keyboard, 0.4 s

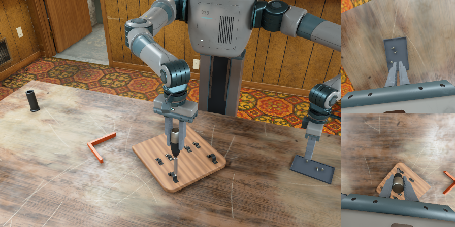R 8 654 770, 0 100 0, -89 0 45, 31. L 512 793 858, 5 100 -2, -50 1 -87, 7. Base. Camera 857, -1 57 82, 100 1 0

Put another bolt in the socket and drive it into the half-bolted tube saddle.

R> x9 L> d26 f8 s2 i5 e26 j4
